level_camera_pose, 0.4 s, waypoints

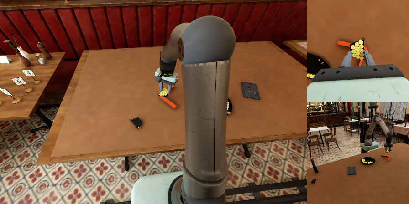R 67 552 547, 0 100 0, -89 0 45, 37. Base. Camera 652, 0 77 64, 100 0 0
R517638387500600500411500545037 B500500500

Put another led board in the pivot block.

R557647389500600500410500543034
